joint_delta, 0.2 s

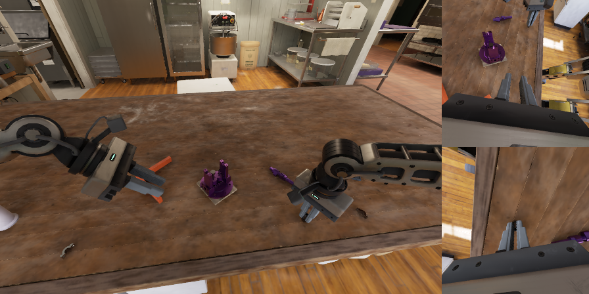R joints 79 69 -101 124 -106 75 -62, 336 -269 26, 0 0 -100, 87 50 0, 8. L joints 94 60 -103 118 -61 46 -48, 380 94 155, -1 -71 -71, -100 1 0, 19. Torso joints 348. Base. Camera 124 -11 471, 76 -10 -65, -13 -99 0

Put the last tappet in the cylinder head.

R500500500500501500500492 B500500500
